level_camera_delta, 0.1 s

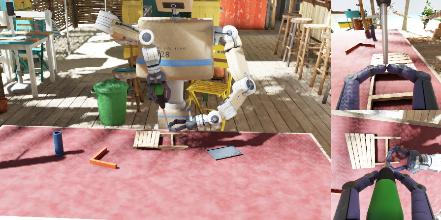R -16 592 1594, 22 98 -1, 97 -22 -5, 28, tips 0 -22 146, 0 22 146. L 14 732 1589, -97 24 5, 5 0 100, 0, tips 0 10 129, 0 -7 129. Base. Camera 828, 0 37 93, 100 0 0

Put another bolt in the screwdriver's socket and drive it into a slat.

R487495497500500502485t500527488i500460478 L501500500500500500512t500504501i500494501 B500500500
